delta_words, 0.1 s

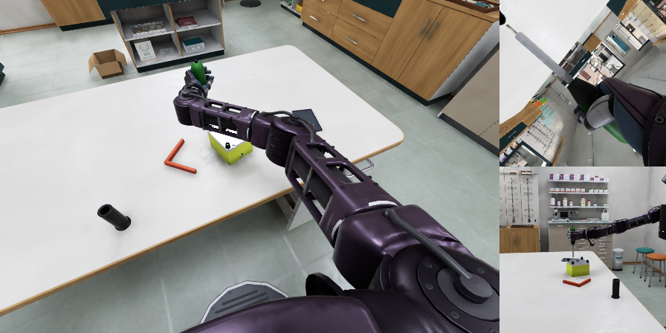R -127 362 603, 58 10 81, -82 10 57, 0, tips 12 38 99, 17 36 103, 5 27 99, -10 38 102, -24 41 90. Base. Head -18 54. Camera 1396, 0 81 59, 100 0 0

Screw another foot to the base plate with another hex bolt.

R right 1 down 10 tipaway 0t507524487i497473479m501498498r500501500l499497499 B500500500
